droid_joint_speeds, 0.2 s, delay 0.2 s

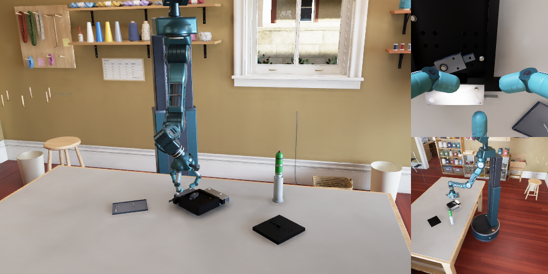R joints 21 24 76 40 -109 81, 494 -86 844, 1 -1 -100, -3 -100 1, 49, tips 0 -33 137, 29 16 137, -28 16 137. Torso joints 726. Base. Camera 1959 -369 1548, -92 24 -30, 26 96 -3

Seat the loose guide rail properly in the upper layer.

[-0.24, -0.27, 0.44, -0.22, 0.74, 1.12, 0.66, 0.000, 0.000, 0.000, 0.000, 0.000, 0.000, 0.000, 0.000, 0.000, 0.000, 0.000, 0.000, 0.00]
